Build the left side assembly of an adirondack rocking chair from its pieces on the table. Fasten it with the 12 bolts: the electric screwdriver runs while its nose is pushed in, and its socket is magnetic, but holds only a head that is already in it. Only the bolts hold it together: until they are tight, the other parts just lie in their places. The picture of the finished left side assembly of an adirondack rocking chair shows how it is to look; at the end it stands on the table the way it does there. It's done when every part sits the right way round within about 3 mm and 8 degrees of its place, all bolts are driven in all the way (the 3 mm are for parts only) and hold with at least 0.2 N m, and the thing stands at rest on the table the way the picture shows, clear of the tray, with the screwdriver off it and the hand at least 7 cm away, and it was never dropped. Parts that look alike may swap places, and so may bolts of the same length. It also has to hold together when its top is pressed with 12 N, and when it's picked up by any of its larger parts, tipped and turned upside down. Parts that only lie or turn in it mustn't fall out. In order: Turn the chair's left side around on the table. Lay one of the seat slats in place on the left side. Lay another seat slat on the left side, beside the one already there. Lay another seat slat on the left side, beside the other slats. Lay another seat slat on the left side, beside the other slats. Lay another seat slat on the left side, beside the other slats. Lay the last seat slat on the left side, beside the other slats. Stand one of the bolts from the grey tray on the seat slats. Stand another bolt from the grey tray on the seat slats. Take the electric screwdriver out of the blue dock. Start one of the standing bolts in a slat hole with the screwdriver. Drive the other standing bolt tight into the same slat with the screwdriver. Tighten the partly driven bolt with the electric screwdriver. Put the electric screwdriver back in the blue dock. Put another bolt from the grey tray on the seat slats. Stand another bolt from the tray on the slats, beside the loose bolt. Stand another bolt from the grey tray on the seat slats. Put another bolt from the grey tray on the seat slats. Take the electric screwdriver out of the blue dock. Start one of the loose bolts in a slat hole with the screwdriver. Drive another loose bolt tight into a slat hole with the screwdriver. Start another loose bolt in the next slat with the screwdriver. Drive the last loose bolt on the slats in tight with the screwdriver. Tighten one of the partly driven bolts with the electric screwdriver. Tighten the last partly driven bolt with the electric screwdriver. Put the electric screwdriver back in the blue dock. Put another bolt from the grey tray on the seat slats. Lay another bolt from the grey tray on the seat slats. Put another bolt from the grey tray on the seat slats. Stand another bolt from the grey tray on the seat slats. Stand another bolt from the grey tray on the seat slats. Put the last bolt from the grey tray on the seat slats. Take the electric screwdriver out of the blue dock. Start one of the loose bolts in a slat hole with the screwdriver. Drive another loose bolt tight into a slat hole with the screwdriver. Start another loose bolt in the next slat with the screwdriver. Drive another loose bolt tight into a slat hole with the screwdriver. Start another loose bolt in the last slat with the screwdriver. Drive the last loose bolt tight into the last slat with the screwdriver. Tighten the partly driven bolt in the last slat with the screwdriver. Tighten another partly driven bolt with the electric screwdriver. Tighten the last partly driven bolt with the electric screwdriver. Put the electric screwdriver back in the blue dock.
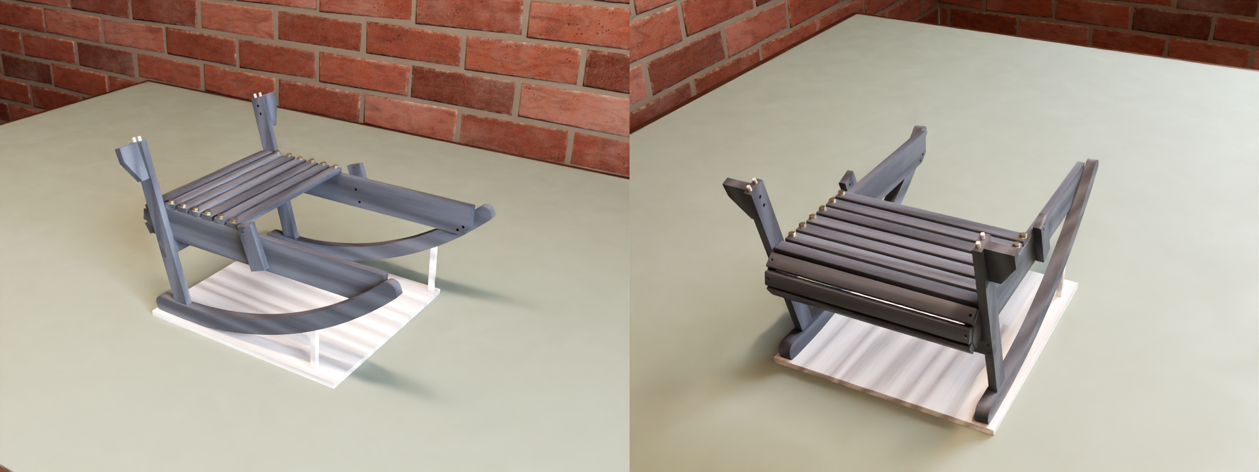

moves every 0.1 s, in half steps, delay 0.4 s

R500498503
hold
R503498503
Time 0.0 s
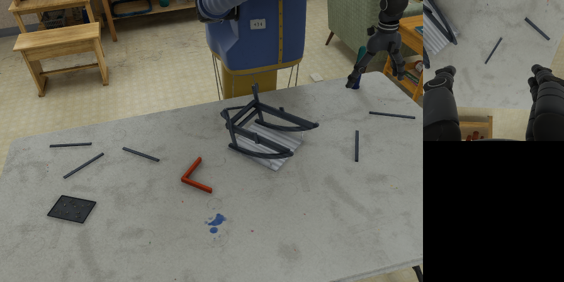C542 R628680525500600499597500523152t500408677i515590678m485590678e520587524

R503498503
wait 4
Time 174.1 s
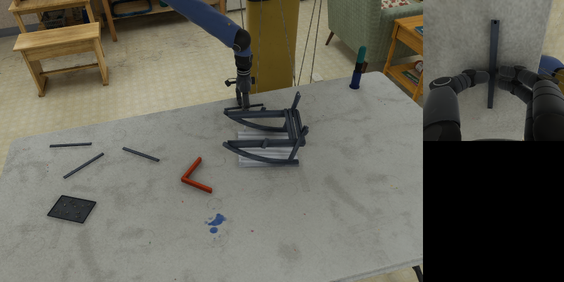C542 R518759599499600499487501599014t500482659i515518661m485518661e431616627

Rt500501499i500499499m500499499
Rt500505498i500500498m500500498
Rm500500498
Rt500505498i500498499m500498499
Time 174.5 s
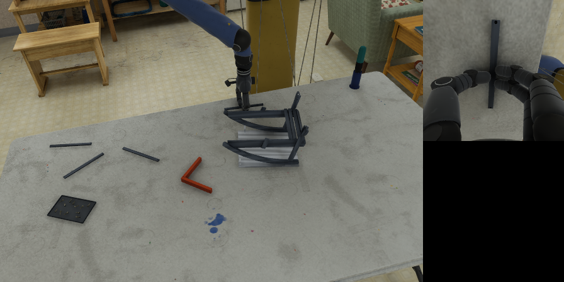C542 R518759599499600499487501599006t500483659i515512661m485512661e431616628

hold
Rt500505498i500496499m500496499
hold
Rt500506497i500496498m500496498
hold
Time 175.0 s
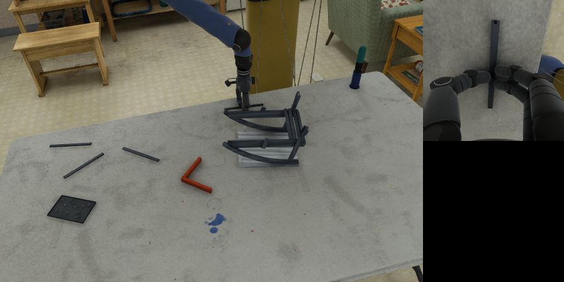C542 R518759599499600499487501599005t500483658i515511660m485511660e431616627

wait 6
R501496501
R501488499499498499500
R501478496499496499500
R501468490497490497500
R502458483497484497500
R502446474494478497500e483468509
R502436469493472496500
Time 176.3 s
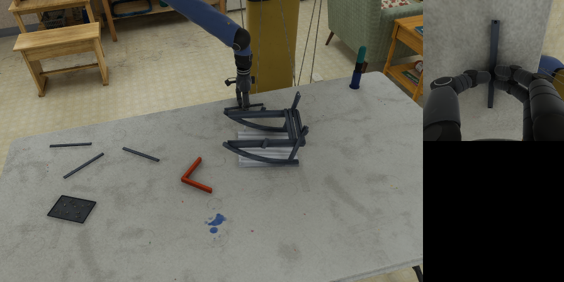C542 R518758599500600498486502599005t500483659i515511660m485511660e431615628

R499432463491468495500
R499428460490464496500
R498426462490464496500
R499426460491466495500
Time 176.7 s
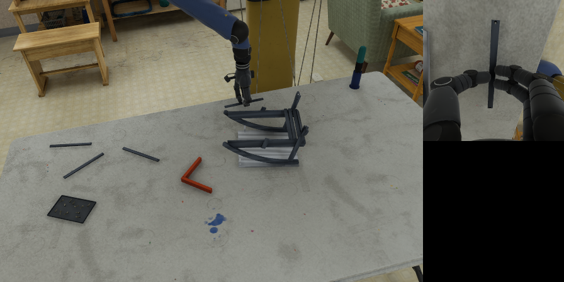C542 R518750595502600496475505597005t500483659i515511660m485511660e428611630

R499430458491466495500e478468520
R502434455491464495500
R503442450491466495500
R500450445491466492500
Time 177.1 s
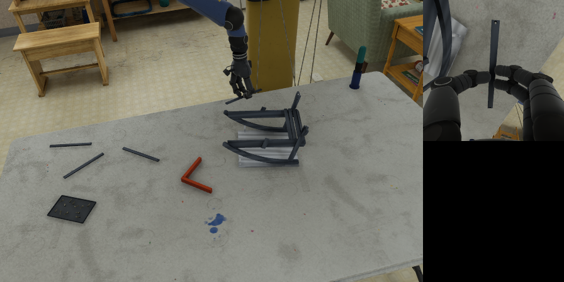C542 R517733585508599489448513585005t500483659i515511660m485511660e422603634

R500464439493464490500
R501476429494464492500
R504488424494466492500e514496483
R501496421494466492500
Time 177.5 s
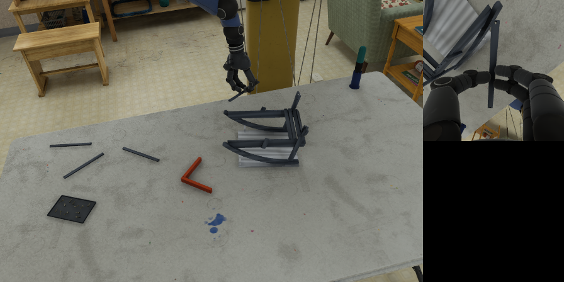C542 R517719574515598486429521567005t500483659i515511660m485511660e419597638

R499496419494466489500
R498494418494466489500
R498498418495466490500
R496498422497466492500
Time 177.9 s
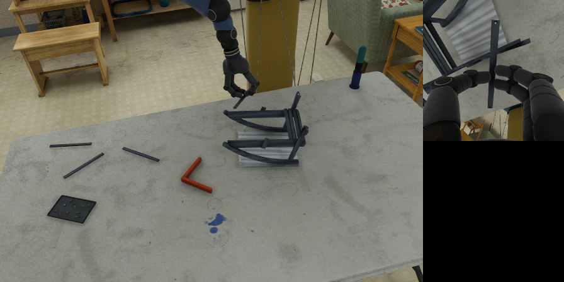C542 R517716558525596487415528545005t500484659i515511660m485511660e420596637

R498496432497470492500e546498458
R500496445497476492500
R500496462497484494500
R499498477499490499500
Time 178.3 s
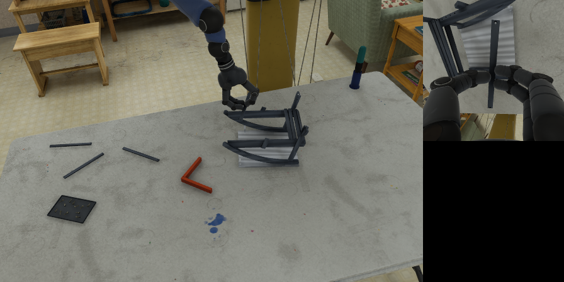C542 R516716540535593493409536520005t500484659i515511660m485511660e426596630

R498494487499494499500
hold
hold
hold
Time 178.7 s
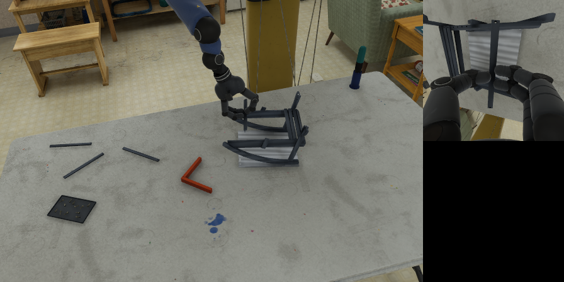C542 R515716529540591498409540505005t500484659i515511660m485511660e434596622

R503496503499500501500
hold
hold
hold
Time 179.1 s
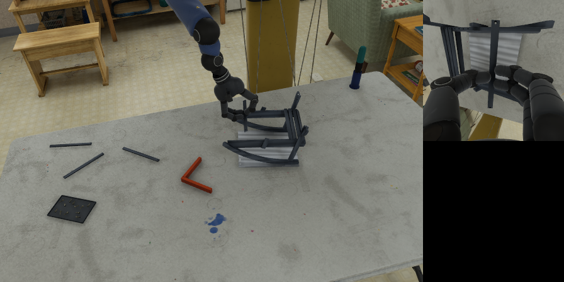C542 R515716528541591499409541502005t500484659i515511660m485511660e435596621

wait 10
Rt500506496
hold
hold
hold
hold
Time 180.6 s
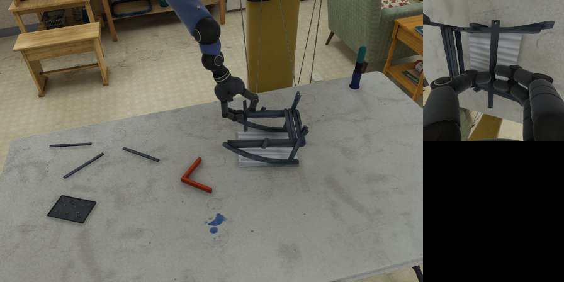C542 R515716528540591499409540502005t500484659i515511660m485511660e435596621

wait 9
R500498503500500494500
R499500501501500490500
R497504503500500483500
R499506504499500475500
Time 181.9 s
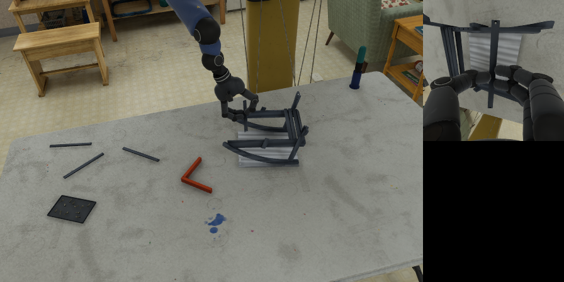C542 R515716528540591499409540502005t500484659i515511660m485511660e435596621

R497508503499502466500
R497510503499502463500
R499512504499500460500
R499510504499500460500m500496498
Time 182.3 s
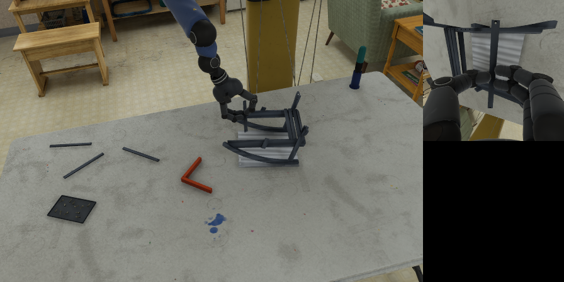C542 R515716528547588499412547502005t500484659i515511660m485511660e433598623

R499510504499500460500i500496498
R499508504499502460500
R500510503499502460500
R500512503497502459500
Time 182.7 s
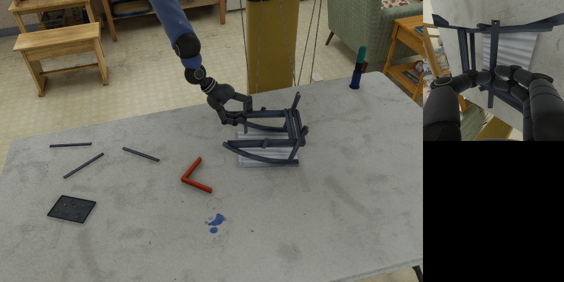C542 R515719528568573498427568502005t500484659i515511660m485511660e428606628

R503514503499500458500
R502514504500500459500
R502516504499502460500
R502516504499502460500
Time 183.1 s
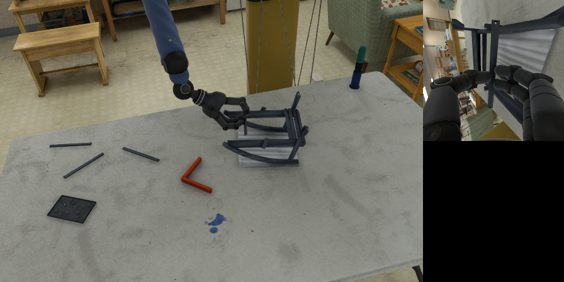C542 R515721528585552498448586502005t500484659i515511660m485511660e427617632

R502514504499502463500
R503512503499502469500
R503508503499502477500
R502506504500502483500
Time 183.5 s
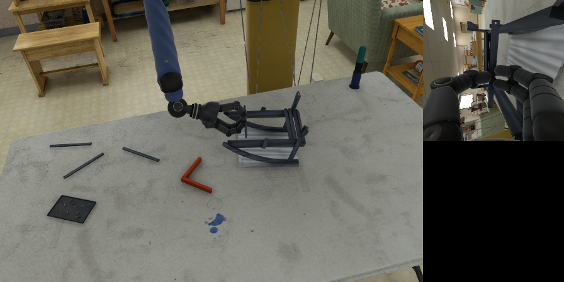C542 R515724528597525498475597501005t500484659i515511660m485511660e430634635

hold
hold
hold
hold
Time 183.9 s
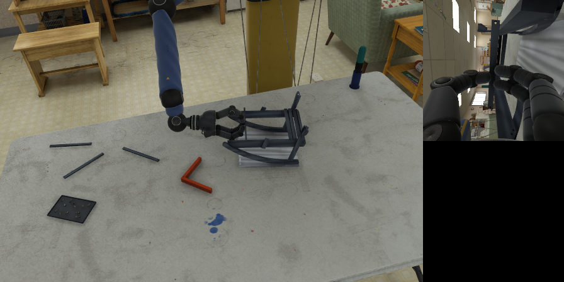C542 R515726528600504497496600500005t500484658i515511660m485511661e436650637

R503496503
hold
hold
R501500501
R500504503
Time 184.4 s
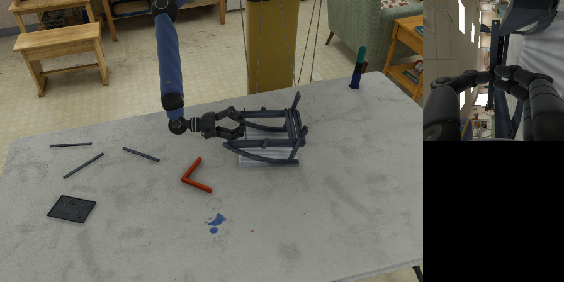C542 R515727528600500497500600500005t500484658i515511660m485511661e438653638

R502504504
R502502504
hold
Rm500497499
hold
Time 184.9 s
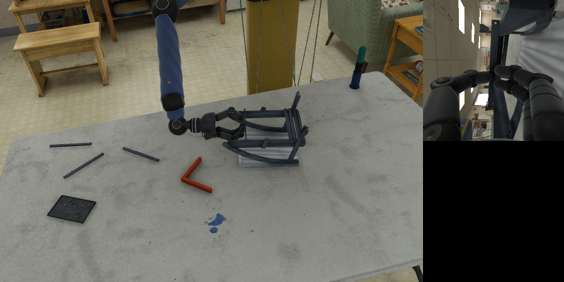C542 R515727528600500497500600500005t500484658i515511660m485511661e438653637

hold
hold
hold
Rt500506497
R502502504t500503499i500499500m500499500
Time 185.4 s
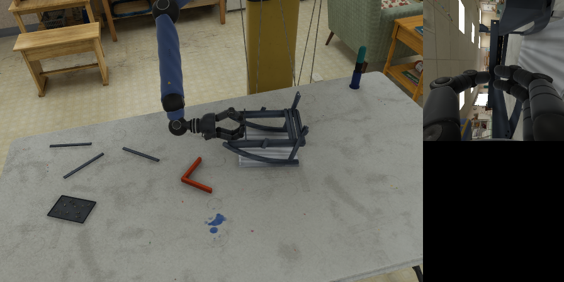C542 R515728528600500497500600500005t500483659i515510660m485510660e439654637

R502504504t500499500i500501500m500501500
Rt500498499i500502500m500502500
hold
Rt500501499
R502496504i500501500m500501500
R499496504
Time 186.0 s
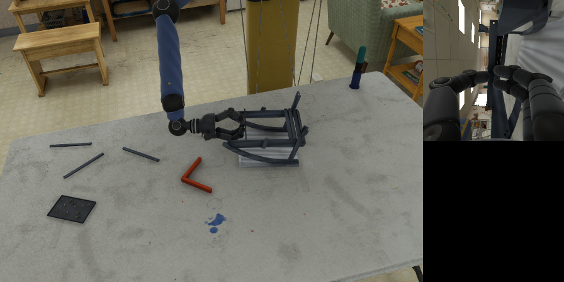C542 R515729528600500497500600500007t500481660i515510660m485510660e439654637

R497496503t500503499
R497496503
R496496504
R494498503
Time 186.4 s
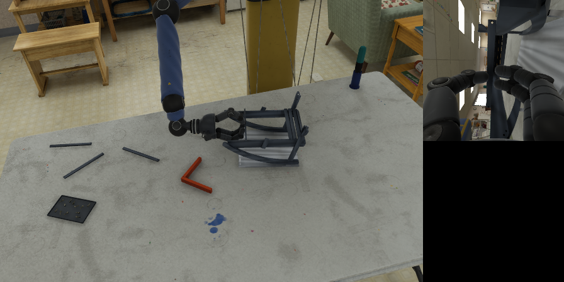C542 R515729528600500497500600500010t500479659i515512660m485512660e439654637

R493498502
R492496503t500502499
R487494502t500500499i500504500m500504500
R484492502499500504500t500492500i500511500m500512500
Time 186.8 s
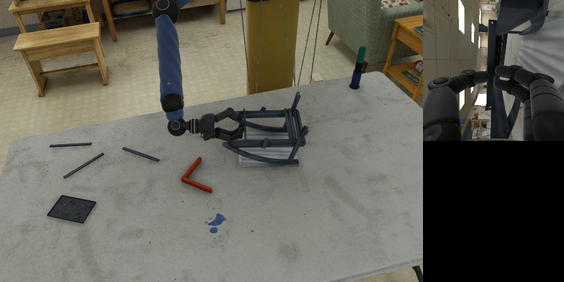C542 R514729528600500497500600500009t500480659i515512660m485512660e439654638

R482488502500500508500t500493501i500511500
R480482503500500514500m500507500
R482478505501498523500i500503500
R484472502499498530500t500499500
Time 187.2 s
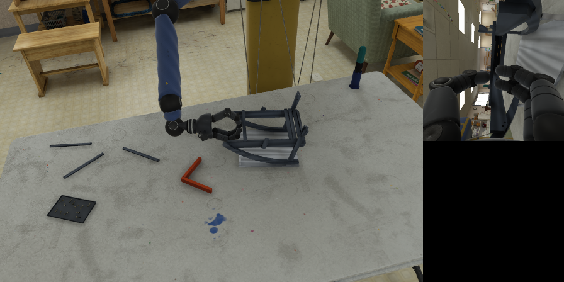C542 R511729528600500497500600500010t500482658i515514660m485514660e438654638

R487472502500500535500
R492476503500500541500e477412484
R496480504500500541500
R504484504501498540500
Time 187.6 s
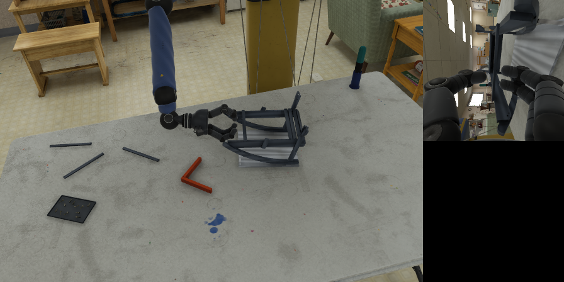C542 R507726528599513497487599501026t500475659i515523660m485523661e433644637

R509488503501498540500
R513490501501498540500
R513490504500498541500
R514490502500498541500
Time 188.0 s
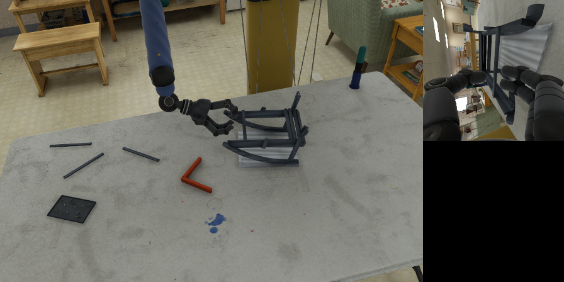C542 R505723529592540496460592501026t500475659i515523660m485523661e425625636

R514490502501498540500
R516492504501498540500
R514492502501500540500
R516490501501500540500
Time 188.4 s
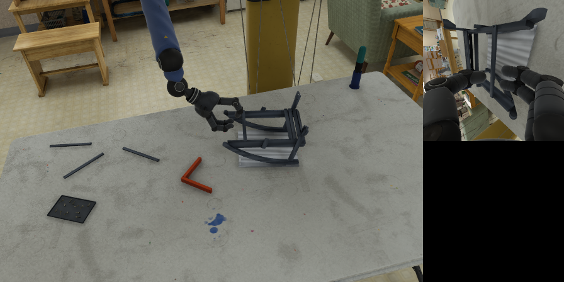C542 R507722529577564497436577502026t500475659i515523660m485523661e425612633

R517492502501498540500
R518492501501498540500
R518494501501500540500
R518494501501500540500e564470447
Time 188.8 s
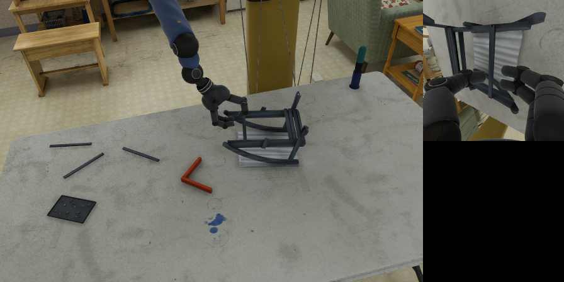C542 R509721529556583498417556503026t500475659i515523660m485523661e428603628

R517494502501498540500
R516492501501498537500
R517492502499500533500
R516496504501500525500
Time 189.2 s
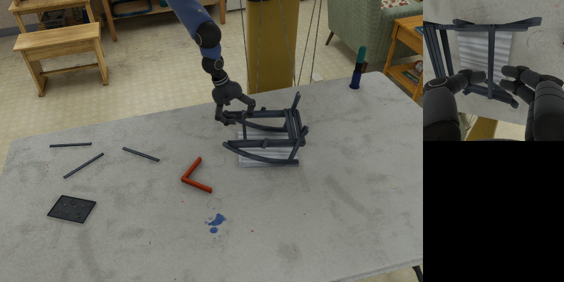C542 R511721528530595499405530503026t500475659i515523660m485523661e436596620

R511496503500500517500
R507498504500500508500
R504498504
hold
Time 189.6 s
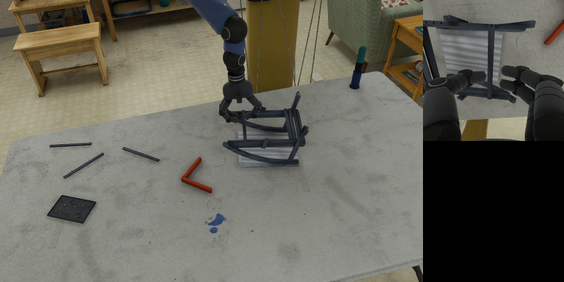C542 R513720528506600499400506502026t500475659i515523660m485523661e448590611

hold
hold
hold
hold
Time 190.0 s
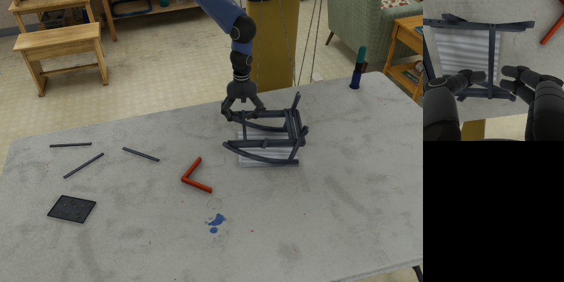C542 R514720528501600499400501502026t500475659i515523660m485523661e453589607

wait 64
R501498501
R501504501
R504510501500498500500
R506516503
R506520503499498501500
R504520501
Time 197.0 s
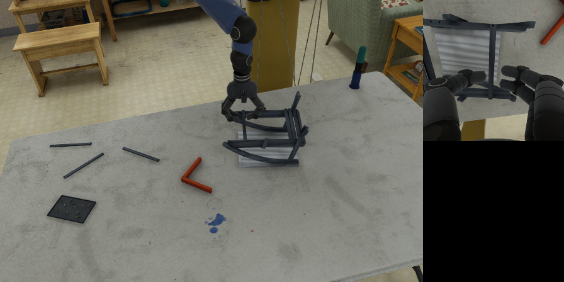C542 R514721528501600499400501502026t500475659i515523660m485523661e454589607

R501516501
R500510503
R502504504
hold
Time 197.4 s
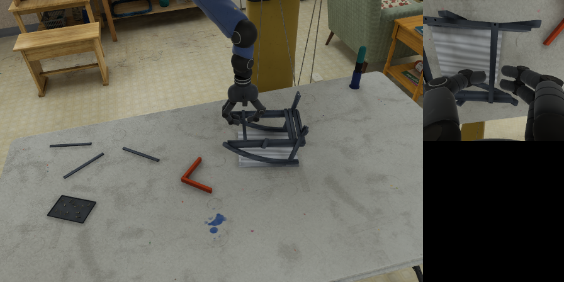C542 R514724528501600500400501501026t500475659i515523660m485523661e455591606

hold
R501496501t500505500i500496500m500495500
Rt500506500i500495500
Ri500495500m500494500
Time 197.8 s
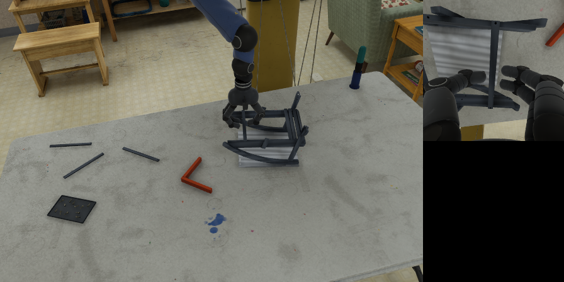C542 R514728528500600499400500501026t500475659i515523660m485523661e456593606

Rt500503500i500495500m500494500
Rt500503500i500495500m500494500
Rt500503500i500495500m500494500
Rt500504500i500495500m500494500
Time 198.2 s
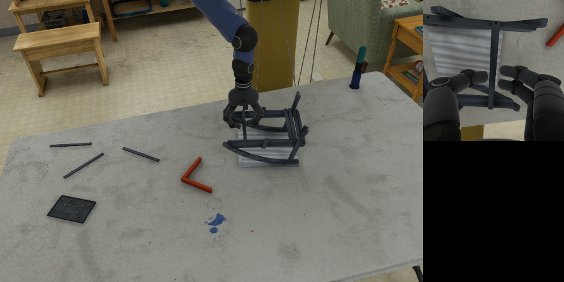C542 R515728528500600499400500501018t500479659i515520660m485519661e456593606

Rt500504500i500495500m500494500
Rt500499499i500495500m500500499
Rt500501499i500499500m500498499
Rt500503498i500499499m500497498
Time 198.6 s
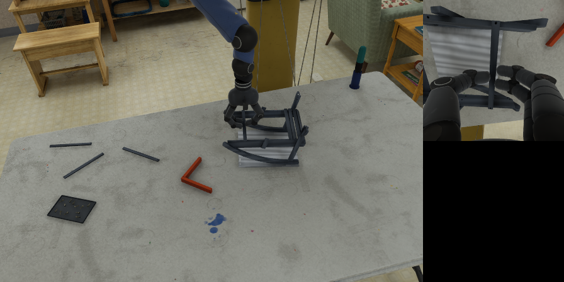C542 R515728528500600499400500501008t500483659i515514660m485513661e456593606

Rt500504498m500496498
hold
hold
Ri500498499
hold
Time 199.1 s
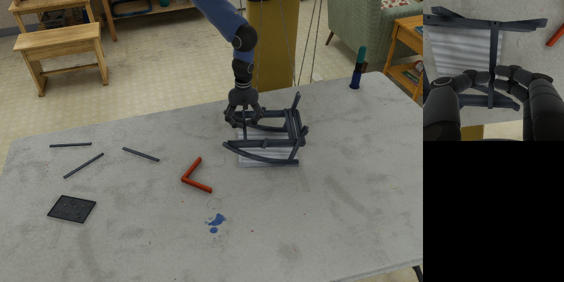C542 R515728528500600499400500501006t500483659i515511660m485511661e456593606

Rt500504498
Ri500498498m500496498
Rt500505498i500497498m500495498
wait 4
R500496503
R503490503500500500500
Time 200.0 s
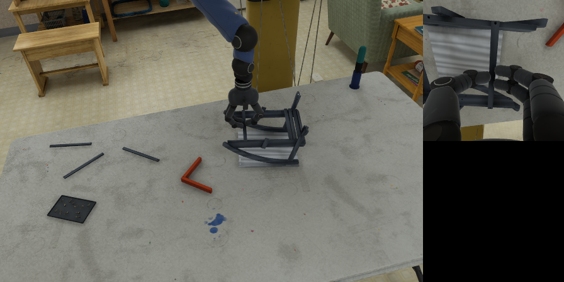C542 R515728528500600499400500501005t500483659i515511660m485511660e456593606

R503480503501500499500
R509472503500500497500
R520468502500500494500
R534468502500500492500
R551472501501500487500
